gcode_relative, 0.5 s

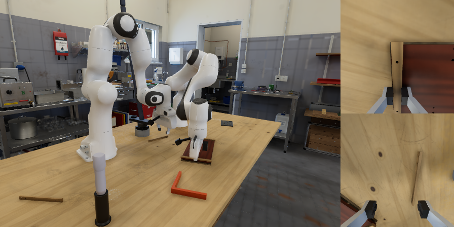R 191 -13 76, 0 0 -100, -97 24 0, 68. L 482 -121 29, 0 0 -100, -35 94 0, 12. Camera 904 -931 464, -57 79 -23, 81 59 2

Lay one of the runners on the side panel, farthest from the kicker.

T2 G91 G1 X0.0 Y0.0 Z0.0 A-0.1 B0.2 C0.1 S27.0
